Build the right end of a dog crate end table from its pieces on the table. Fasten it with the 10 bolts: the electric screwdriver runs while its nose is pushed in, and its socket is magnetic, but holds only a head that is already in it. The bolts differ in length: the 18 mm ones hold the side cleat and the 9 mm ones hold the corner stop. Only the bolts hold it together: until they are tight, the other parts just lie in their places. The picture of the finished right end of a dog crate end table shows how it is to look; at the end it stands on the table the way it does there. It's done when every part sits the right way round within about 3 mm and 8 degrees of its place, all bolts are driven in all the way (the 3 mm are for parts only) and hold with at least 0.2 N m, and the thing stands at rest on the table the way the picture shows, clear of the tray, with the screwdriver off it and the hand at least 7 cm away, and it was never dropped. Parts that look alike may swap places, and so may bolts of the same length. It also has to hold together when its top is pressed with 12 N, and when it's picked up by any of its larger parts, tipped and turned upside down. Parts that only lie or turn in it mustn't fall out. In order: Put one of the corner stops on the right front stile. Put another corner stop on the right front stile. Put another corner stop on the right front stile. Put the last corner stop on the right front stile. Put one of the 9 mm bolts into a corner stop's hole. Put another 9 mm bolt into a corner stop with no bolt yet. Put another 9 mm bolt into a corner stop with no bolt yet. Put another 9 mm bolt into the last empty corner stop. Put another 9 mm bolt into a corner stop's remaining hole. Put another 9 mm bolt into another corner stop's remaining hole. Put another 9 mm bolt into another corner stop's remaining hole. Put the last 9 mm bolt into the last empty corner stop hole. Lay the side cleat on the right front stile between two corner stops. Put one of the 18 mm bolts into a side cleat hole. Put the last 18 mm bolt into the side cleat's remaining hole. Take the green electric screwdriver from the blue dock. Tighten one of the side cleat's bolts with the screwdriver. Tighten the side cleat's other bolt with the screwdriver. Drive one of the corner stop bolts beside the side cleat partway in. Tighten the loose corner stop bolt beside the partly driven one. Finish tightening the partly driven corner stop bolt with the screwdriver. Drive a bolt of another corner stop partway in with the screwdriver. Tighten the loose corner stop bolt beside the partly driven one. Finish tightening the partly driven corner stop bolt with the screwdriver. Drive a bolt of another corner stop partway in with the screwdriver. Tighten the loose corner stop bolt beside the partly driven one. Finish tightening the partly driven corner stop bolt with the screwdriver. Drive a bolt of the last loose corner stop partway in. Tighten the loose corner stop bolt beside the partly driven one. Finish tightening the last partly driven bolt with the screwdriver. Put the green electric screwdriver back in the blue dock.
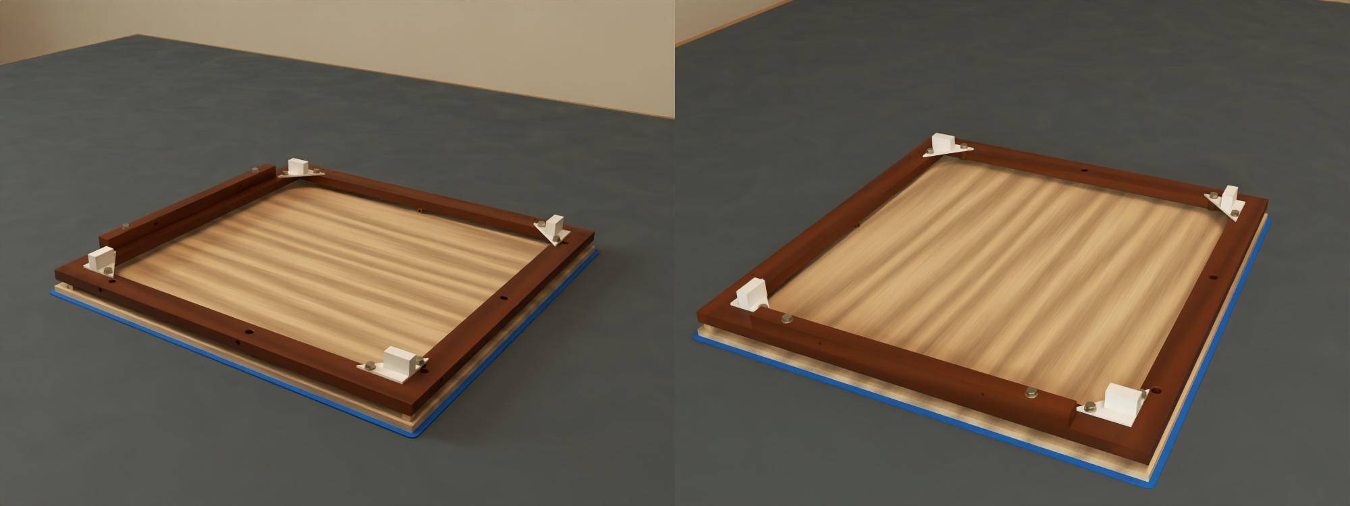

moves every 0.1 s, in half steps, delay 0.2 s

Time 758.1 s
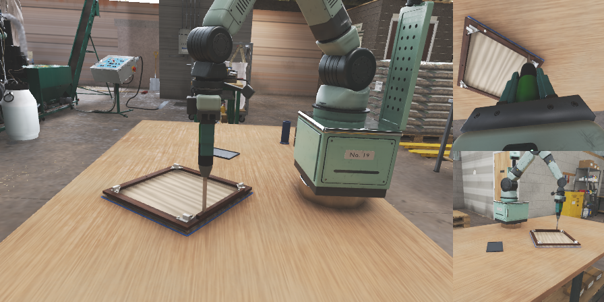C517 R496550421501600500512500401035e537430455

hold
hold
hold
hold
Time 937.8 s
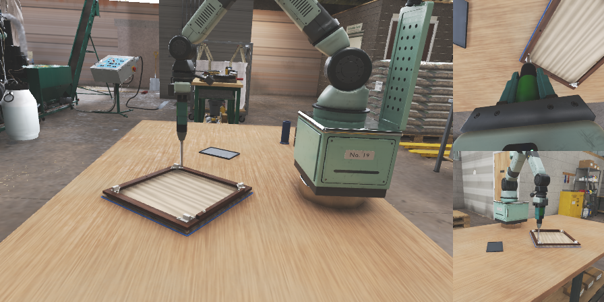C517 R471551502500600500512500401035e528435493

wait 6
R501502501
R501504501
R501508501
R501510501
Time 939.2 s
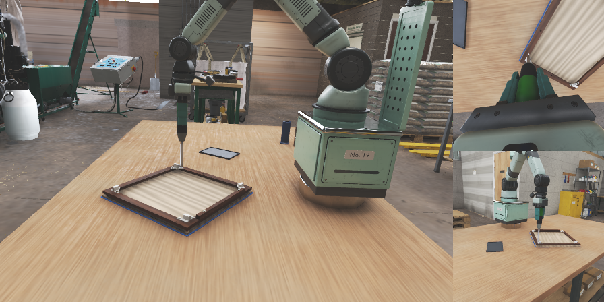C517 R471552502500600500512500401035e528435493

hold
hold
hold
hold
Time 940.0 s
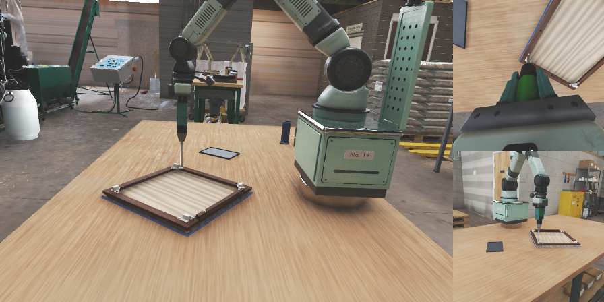C517 R471552502500600500512500401035e528435493

hold
hold
R501504501
R500502500
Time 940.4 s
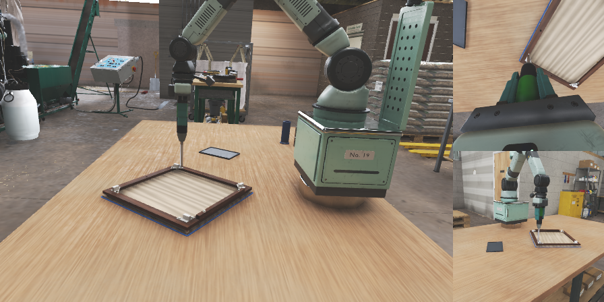C517 R471552502500600500512500401035e528435493

R500500500
R500500500
hold
hold
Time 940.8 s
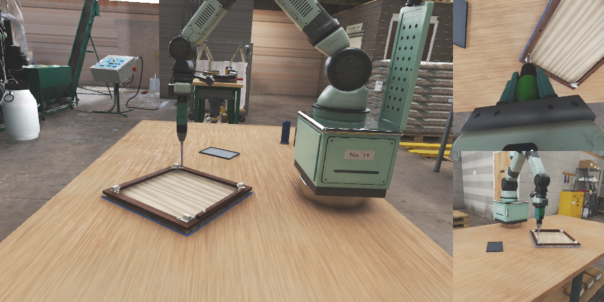C517 R471552502500600500512500401035e528435493

hold
hold
hold
hold
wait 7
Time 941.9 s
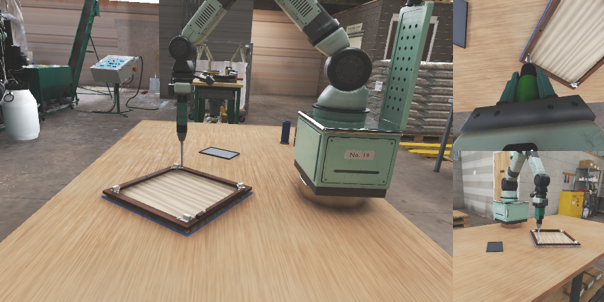C517 R471552502500600500512500401035e528435493

hold
hold
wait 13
R501504501
R501506501
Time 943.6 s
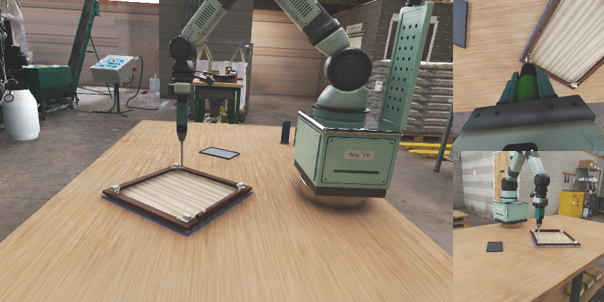C517 R471552502500600500512500401035e528435493

R500506500
R500506500
hold
R501508501
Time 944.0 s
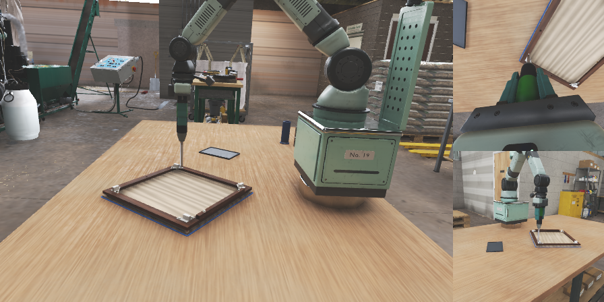C517 R471552502500600500512500401035e528435493

hold
hold
hold
R501506501
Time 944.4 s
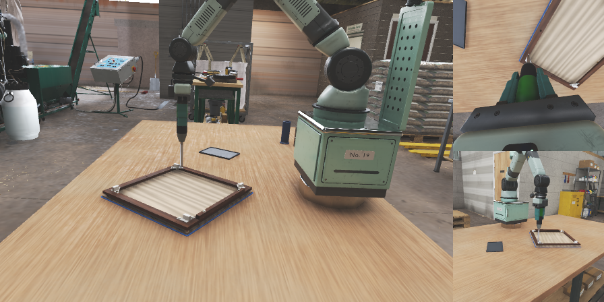C517 R471553502500600500512500401035e528436493

R500508500
hold
hold
R501506501
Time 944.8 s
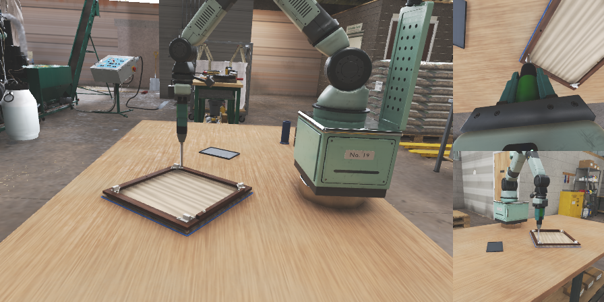C517 R471553502500600500512500401035e528436493

hold
hold
hold
hold
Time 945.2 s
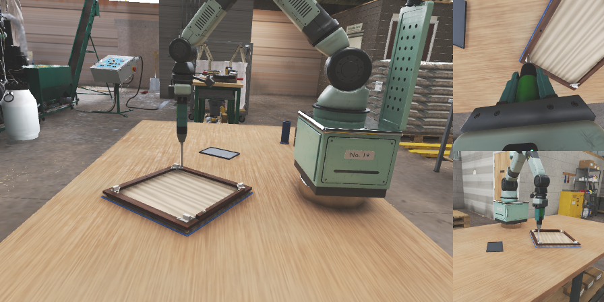C517 R471553502500600499512499401035e528436493

hold
hold
hold
hold
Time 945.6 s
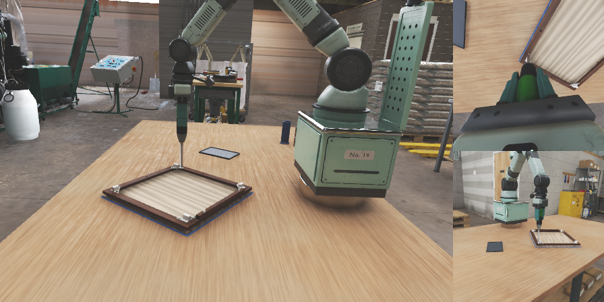C517 R471553502500600499512500401035e528436493

hold
hold
hold
hold
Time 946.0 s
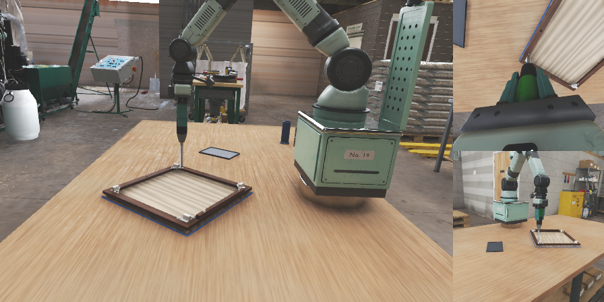C517 R471553502500600500513500401035e528436493

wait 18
R501500501
R503492500
R501486499
R500482500
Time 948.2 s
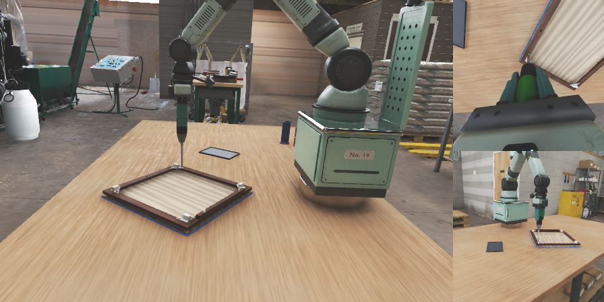C517 R471553502500600499512500401035e528436493

R490476498
R478482494
R468490492
R462496492
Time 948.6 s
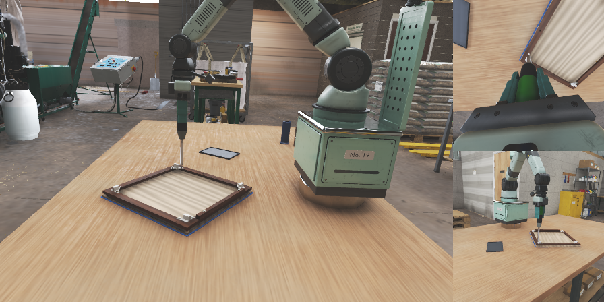C517 R471550502500600500512500401035e529434492

R469504493
R486512497
R497512500
hold
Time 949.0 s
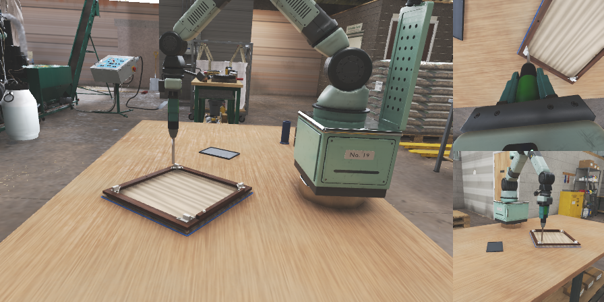C517 R464549500500600500512500401035e525438491

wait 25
R501498501
hold
R500496503
hold
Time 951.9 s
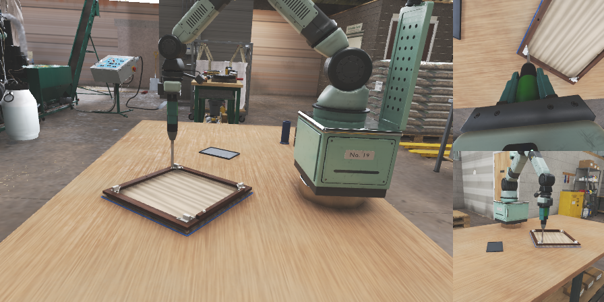C517 R464551501500600500512500401035e525439492

hold
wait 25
R503502500
R503506500
R501506499
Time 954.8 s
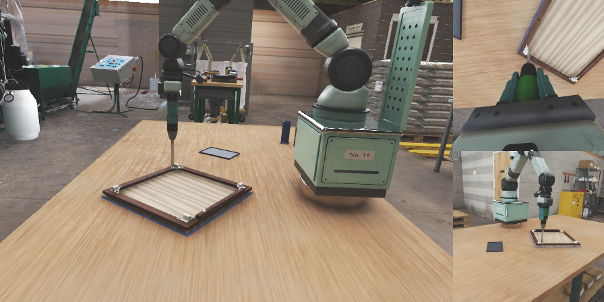C517 R464551501500600500512500401035e525439492

R500508500
hold
R501508501
hold
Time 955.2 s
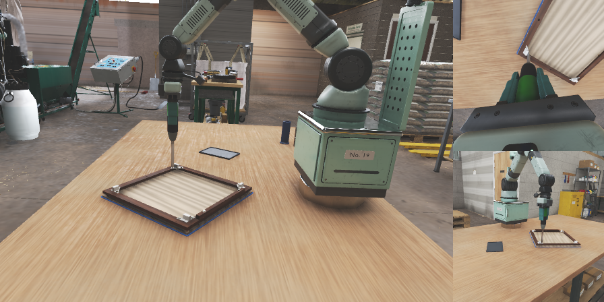C517 R464552501500600500512500401035e525439492

R501510501
hold
hold
hold
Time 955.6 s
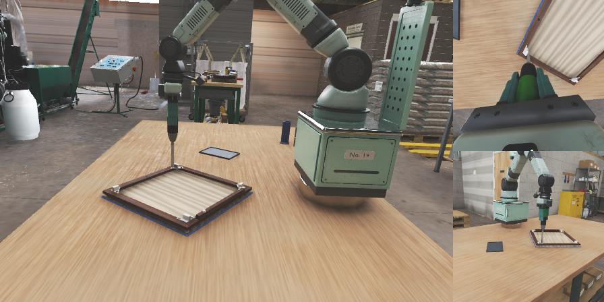C517 R464552501500600500512500401035e524439492

R501508501
hold
R501508501
hold
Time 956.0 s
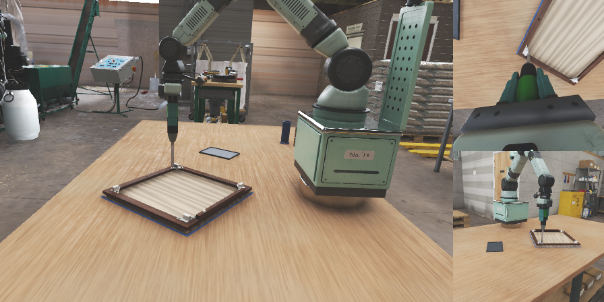C517 R464553501500600500512500401035e524439492

R501508501
hold
hold
hold
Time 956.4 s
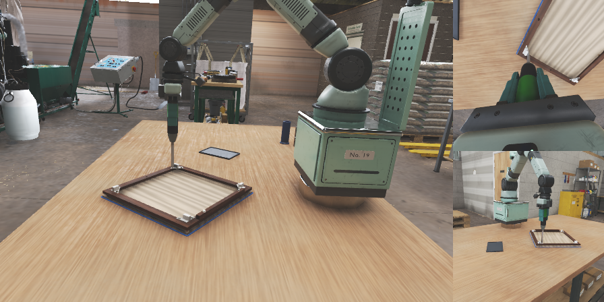C517 R464553501500600499512499401035e524439493

hold
hold
hold
hold
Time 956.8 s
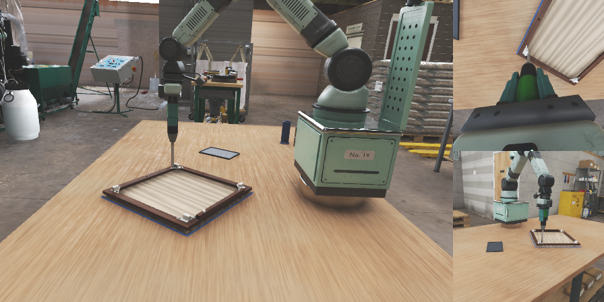C517 R464553501500600499512499401035e524439492

hold
hold
hold
hold
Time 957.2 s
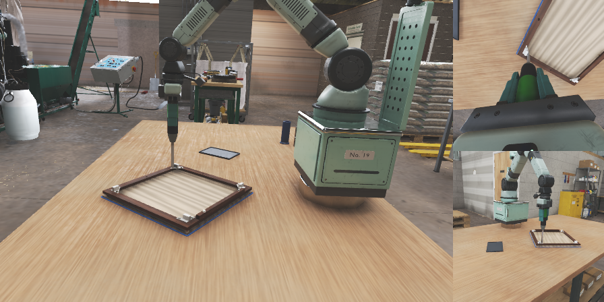C517 R464553501500600499512499401035e524439492

hold
hold
hold
hold
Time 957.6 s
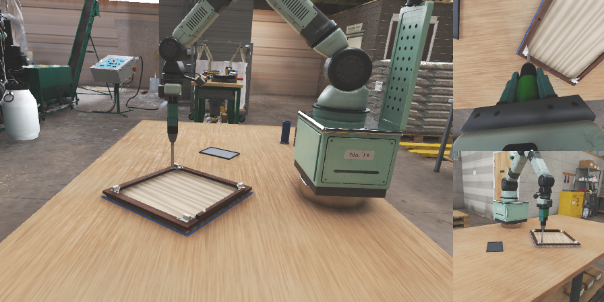C517 R464553501500600500512500401035e524439492

hold
hold
hold
hold
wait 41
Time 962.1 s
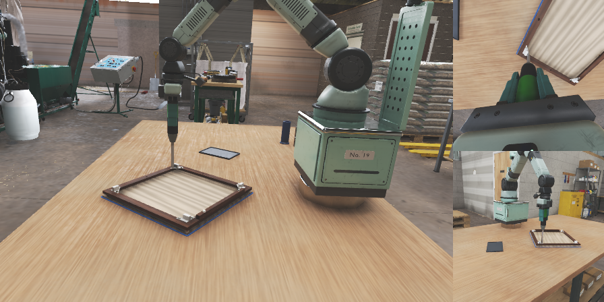C517 R464553501500600500512500401035e524439492

hold
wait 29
R503498500
R503488500
R501484499
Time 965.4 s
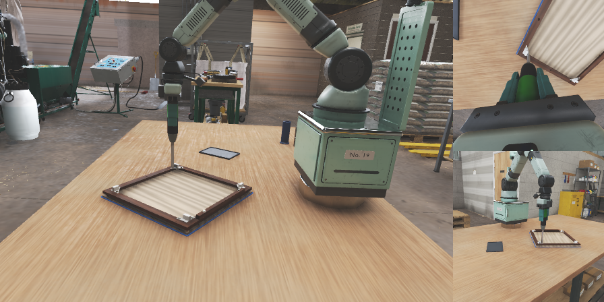C517 R464553501500600500512500401035e524439492

R503476497
R512472492
R527470483
R549470468
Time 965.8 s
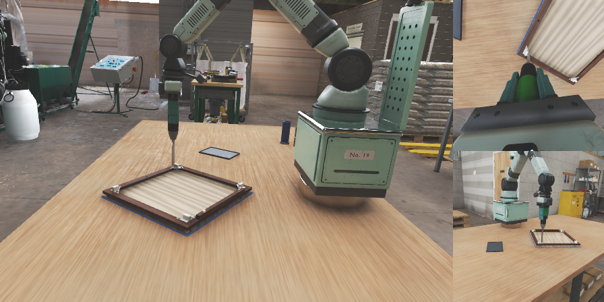C517 R464550501500600500512500401035e525438492

R565468456
R575472452
R582480453
R584490452
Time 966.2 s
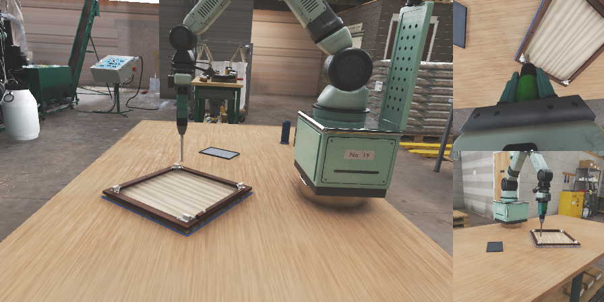C517 R474544494500600500512500401035e534429488

R584498449
R584506446
R584510449
R581516452
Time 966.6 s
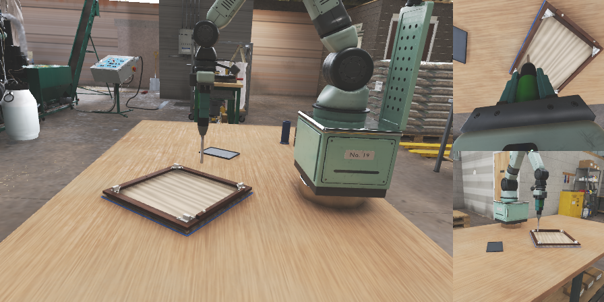C517 R490542485500600500512500401035e546421482

R574520456
R559518464
R543514473
R522508488
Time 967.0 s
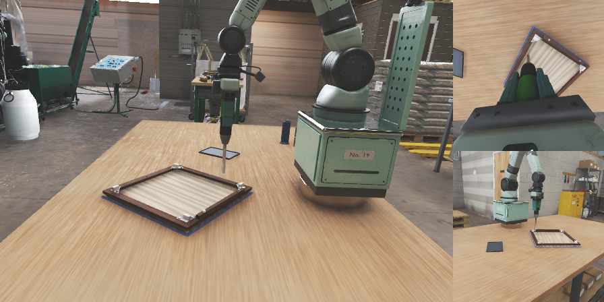C517 R510546473500600500512500401035e553417478

R506500497
R500498500
hold
hold
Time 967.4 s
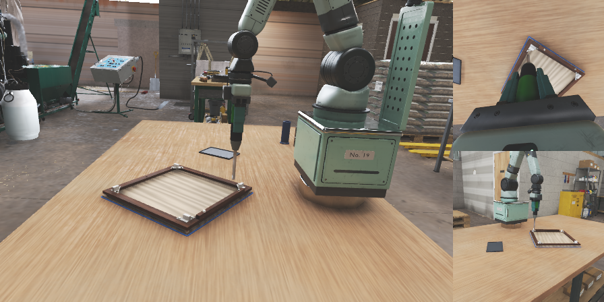C517 R515548470500600500512500401035e554417476

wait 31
R504498499
R518500499
R528504498
R520510498
R507512499
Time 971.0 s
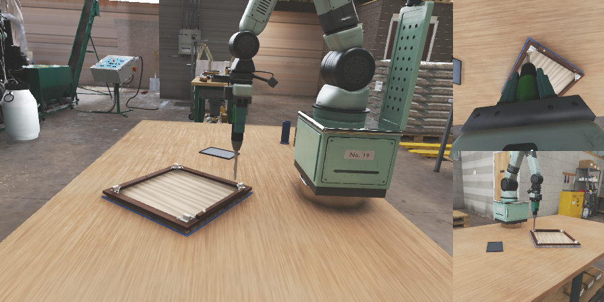C517 R517548470500600500512500401035e554417476

R503508500
hold
hold
hold
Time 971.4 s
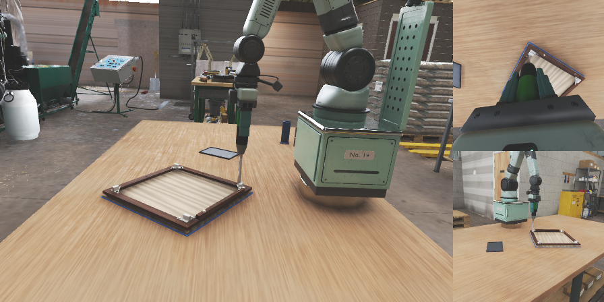C517 R520550469500600500512500401035e553417475

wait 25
R500500500
R500502500
R500502500
R500502500
hold
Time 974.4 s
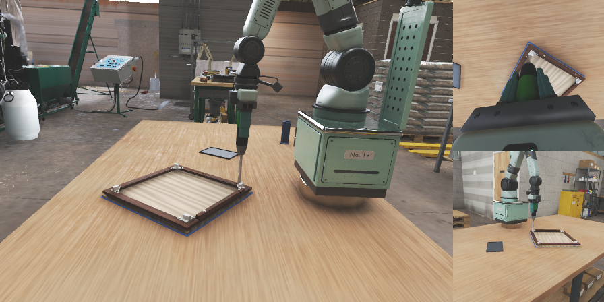C517 R520551469500600500512500401035e553418475

R499502501
R497500503
R496500504
R496500504
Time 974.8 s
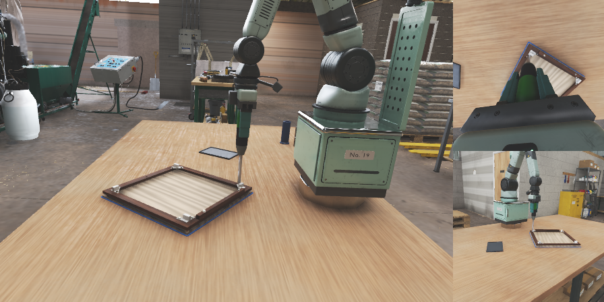C517 R520551470500600500512500401035e552418475

R494500503
hold
R496500498
R500500497
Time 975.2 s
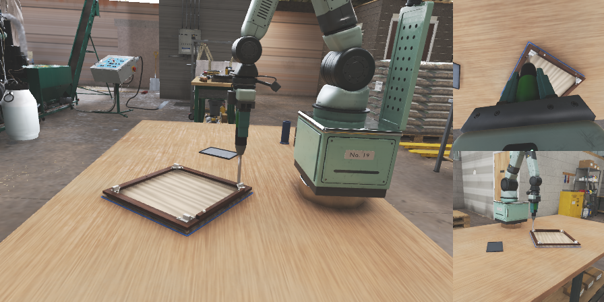C517 R519551470501600499512499401035e552418476

hold
R503498500
hold
R503500503
